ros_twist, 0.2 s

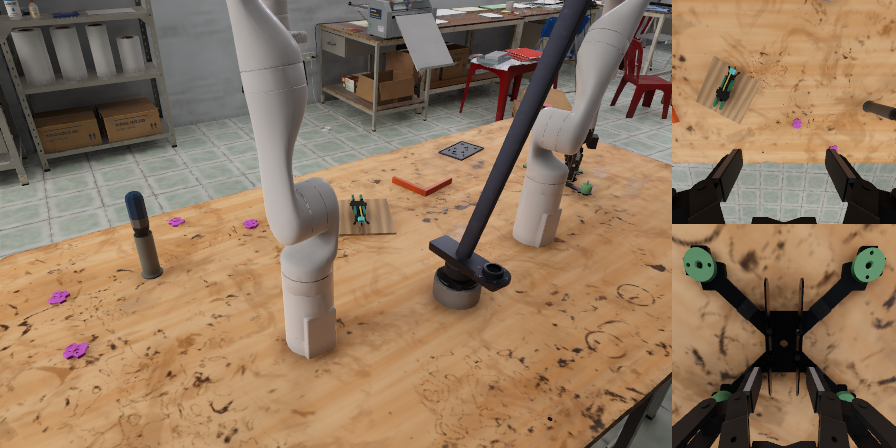R 210 -695 795, 0 0 -100, 66 -75 0, 50. L 418 192 1102, 0 0 -100, 0 100 0, 85. Camera -542 664 1433, 72 -47 -52, -55 -84 0

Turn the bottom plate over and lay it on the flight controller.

right_twist: {linear: {x: 0.001, y: -0.003, z: -0.009}, angular: {x: 0.00, y: 0.00, z: 0.00}}
right_gripper: {position: 0.050}
left_twist: {linear: {x: 0.000, y: 0.000, z: 0.000}, angular: {x: 0.00, y: 0.00, z: 0.00}}
left_gripper: {position: 0.085}
